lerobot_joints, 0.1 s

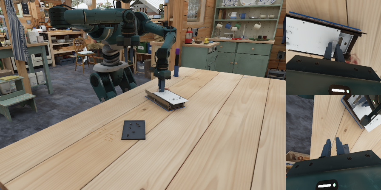R joints 113 75 -106 131 -82 91 -65, 331 -290 252, 0 0 -100, 87 50 0, 16. L joints 80 -12 -106 61 -92 73 -43, 439 -128 63, 0 -1 -100, -89 46 0, 11. Torso joints 403. Base. Camera 935 -1063 436, -52 77 -36, 83 56 0
{"right_j1.pos": 113.2, "right_j2.pos": 75.3, "right_j3.pos": -106.2, "right_j4.pos": 130.9, "right_j5.pos": -81.6, "right_j6.pos": 90.9, "right_j7.pos": -65.2, "right_grip.pos": 15, "left_j1.pos": 79.7, "left_j2.pos": -12.1, "left_j3.pos": -106.1, "left_j4.pos": 60.5, "left_j5.pos": -91.9, "left_j6.pos": 72.7, "left_j7.pos": -42.8, "left_grip.pos": 10, "t1.pos": 403.5, "forward.pos": 0.0, "left.pos": 0.0, "turn_left.pos": 0.0}

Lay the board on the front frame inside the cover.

{"right_j1.pos": 113.2, "right_j2.pos": 75.3, "right_j3.pos": -106.2, "right_j4.pos": 130.9, "right_j5.pos": -81.6, "right_j6.pos": 90.9, "right_j7.pos": -65.1, "right_grip.pos": 15, "left_j1.pos": 80.4, "left_j2.pos": -9.2, "left_j3.pos": -106.8, "left_j4.pos": 67.6, "left_j5.pos": -92.9, "left_j6.pos": 72.0, "left_j7.pos": -38.5, "left_grip.pos": 0, "t1.pos": 403.5, "forward.pos": 0.0, "left.pos": 0.0, "turn_left.pos": 0.0}
